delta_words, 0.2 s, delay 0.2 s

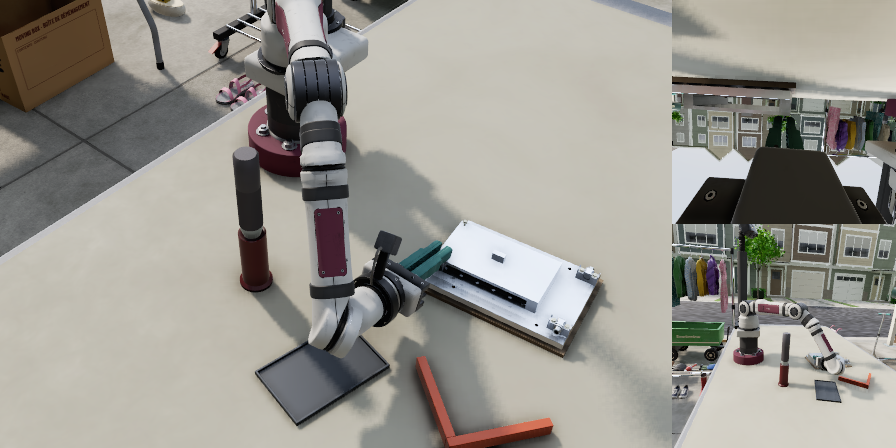R 154 767 751, 61 24 76, -78 -3 63, 6. Camera 821, 1 69 72, 100 -1 0

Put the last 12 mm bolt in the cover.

R right 0 open 14
